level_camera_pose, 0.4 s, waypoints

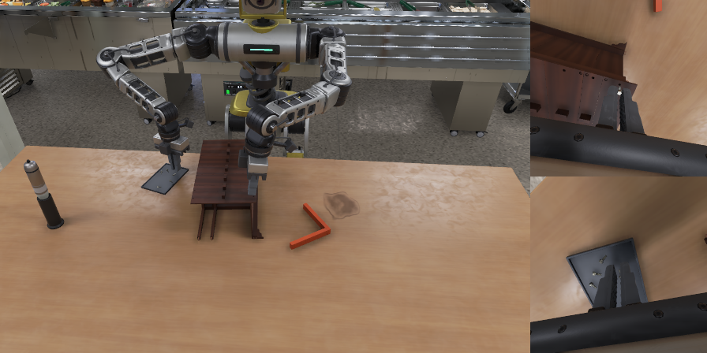R -322 856 1176, 0 100 0, 89 0 -45, 7. L -45 706 864, -15 99 -1, 6 0 -100, 6. Base. Camera 888, -1 61 79, 100 1 0
R420714544500600500589500455007 L489676466485599499506500400006 B500500500

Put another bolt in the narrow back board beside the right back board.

R419714544500600500589500455009 L489677466485599499506500400000
